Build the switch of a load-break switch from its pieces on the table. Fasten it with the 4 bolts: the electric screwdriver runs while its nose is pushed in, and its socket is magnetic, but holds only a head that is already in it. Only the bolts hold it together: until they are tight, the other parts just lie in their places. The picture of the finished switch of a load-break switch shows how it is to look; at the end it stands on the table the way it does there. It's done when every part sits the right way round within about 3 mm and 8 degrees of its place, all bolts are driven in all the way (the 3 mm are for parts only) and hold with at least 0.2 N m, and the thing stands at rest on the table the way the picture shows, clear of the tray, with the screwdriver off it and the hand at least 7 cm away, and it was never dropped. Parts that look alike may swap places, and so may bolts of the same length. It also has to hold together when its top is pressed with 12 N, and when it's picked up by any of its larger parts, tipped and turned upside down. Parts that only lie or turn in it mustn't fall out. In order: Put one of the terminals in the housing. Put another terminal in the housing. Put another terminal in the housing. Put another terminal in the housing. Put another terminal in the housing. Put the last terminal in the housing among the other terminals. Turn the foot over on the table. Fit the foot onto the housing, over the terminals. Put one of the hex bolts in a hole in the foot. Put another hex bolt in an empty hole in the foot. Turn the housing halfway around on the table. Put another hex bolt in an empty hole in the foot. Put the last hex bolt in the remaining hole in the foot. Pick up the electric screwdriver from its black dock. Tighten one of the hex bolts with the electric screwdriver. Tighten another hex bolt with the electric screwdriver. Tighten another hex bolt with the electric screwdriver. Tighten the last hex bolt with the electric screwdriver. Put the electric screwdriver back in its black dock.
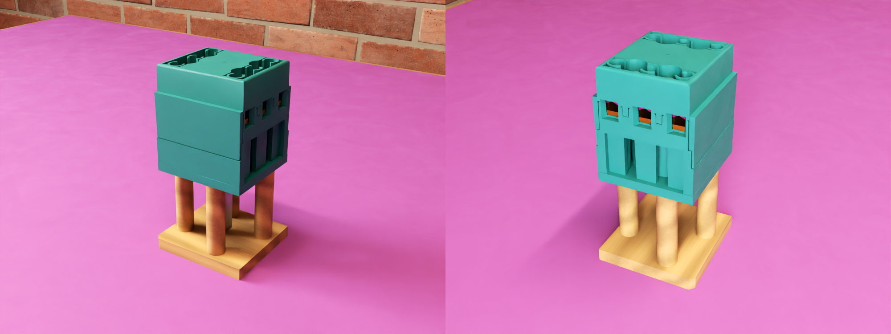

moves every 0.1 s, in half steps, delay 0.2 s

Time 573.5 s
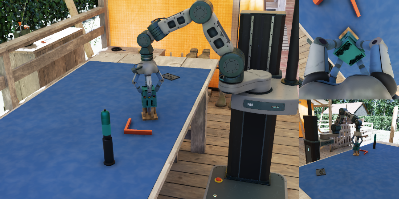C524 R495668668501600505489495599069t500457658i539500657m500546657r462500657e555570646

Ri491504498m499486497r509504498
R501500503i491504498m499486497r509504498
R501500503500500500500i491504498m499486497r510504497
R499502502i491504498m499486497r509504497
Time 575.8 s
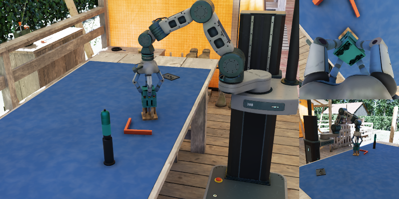C524 R495668668499600505489495599069t500457658i539500657m500546657r462500657e556569646

R499502497i491504497m499486497r509504497
Ri491504497m499486497r509504497
R499502497i491504498m499486497r509504498
R501500496i491504498m499486497r509504498
Ri491504498m499486497r509504498
R501502496i491504498m499486497r509504498
R498502499i491504497m499486497r509504497
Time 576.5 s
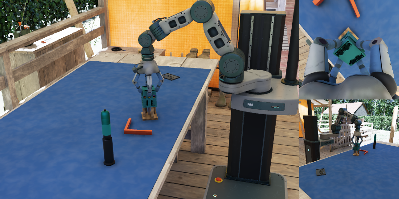C524 R495668668499600505489495599069t500457658i539500657m500546657r462500657e556569646

Ri491504497m499486497r509504497
R501502498i491504497m499486497r509504497
Ri491504498m499486497r509504498
Ri491504498m499486497r509504498
R500502500i491504498m499486497r509504498
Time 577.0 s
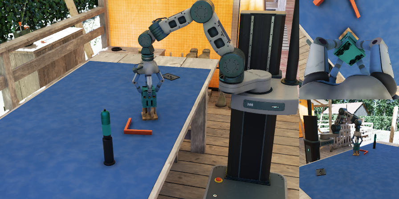C524 R495668667499600505489495599069t500457658i539500657m500546657r462500657e556569646

Ri491504498m499486497r509504498
Ri491504497m499486497r509504497
R500502500i491504497m499486497r509504497
Ri491504497m499486497r509504497
Ri491504498m499486497r509504498
Ri491504498m499486497r509504498
Ri491504498m499486497r509504498
Ri491504498m499486497r509504498
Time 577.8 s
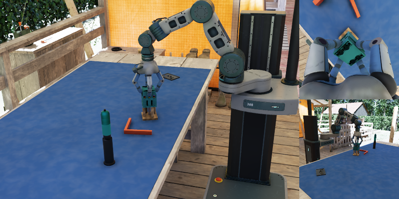C524 R495668668499600505489495599069t500457658i539500657m500546657r462500657e556569646

R498502499i491504498m499486497r509504498
R500502500i491504497m499486497r509504497
R502500501i491504497m499486497r509504497
Ri491504497m499486497r509504497
R499502502i491504498m499486497r509504498
Ri491504498m499486497r509504498
R501500503i491504498m499486497r509504498
R499500504i491504498m499486497r509504498
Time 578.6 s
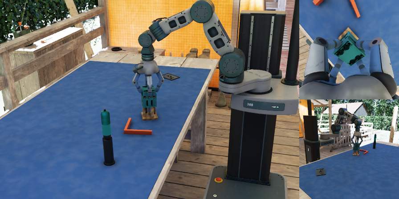C524 R495668668499600505489495599069t500457658i539500657m500546657r462500657e556569646

Ri491504497m499486497r509504497
Ri491504497m499486497r509504497
R501500503i491504497m499486497r509504497
Ri491504498m499486497r509504498
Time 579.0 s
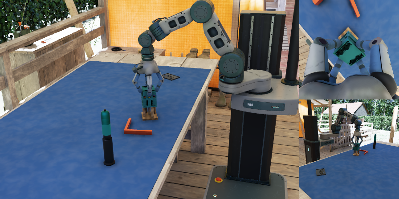C524 R495668668500600505489495599069t500457658i539500657m500546657r462500657e556569646

R499502502i491504498m499486497r509504498
Ri491504498m499486497r509504498
R502500501i491504498m499486497r509504498
R502502501i491504497m499486497r509504497
R500502500i491504497m499486497r509504497
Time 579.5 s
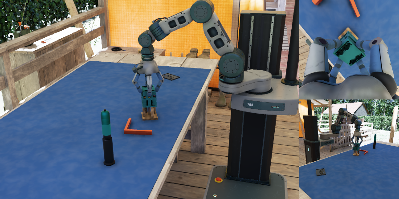C524 R495668668499600505489495599069t500457658i539500657m500546657r462500657e556569647

Ri491504497m499486497r509504497
Ri491504498m499486497r509504498
R500502500i491504498m499486497r509504498
Ri491504498m499486497r509504498
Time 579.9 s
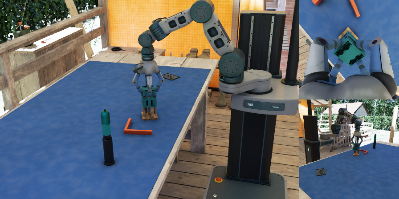C524 R495668668499600505489495599069t500457658i539500657m500546657r462500657e556569646

Ri491504498m499486497r509504498
Ri491504498m499486497r509504498
Ri491504497m499486497r509504497
Ri491504497m499486497r509504497
R498502499i491504497m499486497r509504497
R498500499501500498500i491504498m499486497r509504498
Ri491504498m499486497r509504498
R501502498i491504498m499486497r509504498
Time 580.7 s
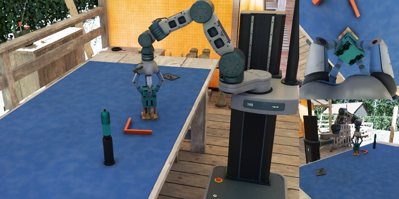C524 R495668668500600505489495599069t500457658i539500657m500546657r462500657e556569646

R499502497i491504498m499486497r509504498
Ri491504498m499486497r509504498
R499500497i491504497m499486497r509504497
R502500497i491504497m499486497r509504497
R501502496i491504497m499486497r509504497
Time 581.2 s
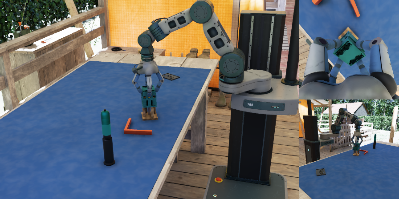C524 R495669668500600506489494599069t500457658i539500657m500546657r462500657e556570646

Ri491504498m499486497r509504498
R499500497i491504498m499486497r509504498
R502500497i491504498m499486497r509504498
R499502497i491504498m499486497r509504497
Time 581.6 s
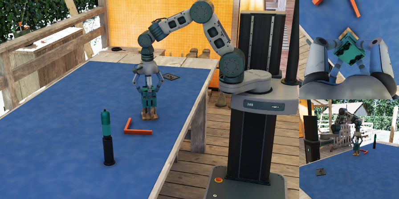C524 R495669668500600506489494599069t500457658i539500657m500546657r462500657e556570646

Ri491504497m499486497r509504497
Ri491504497m499486497r509504497
R501500498i491504498m499486497r509504498
R501502498i491504498m499486497r509504498
Ri491504498m499486497r509504498
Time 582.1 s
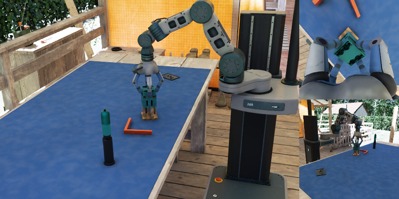C524 R495668667500600506489494599069t500457658i539500657m500546657r462500657e556570646

R500502500i491504498m499486497r509504498
Ri491504497m499486497r509504497
Ri491504497m499486497r509504497
Ri491504498m499486497r509504497
Ri491504498m499486497r509504498
Ri491504498m499486497r509504498
Ri491504498m499486497r509504498
R500502500498500499500i491504498m499486497r509504498
R500502500496500499500i491504497m499486497r509504497
R499502502493500500500i491504497m499486497r509504497
R499504502491500499500i491504498m499486497r509504497
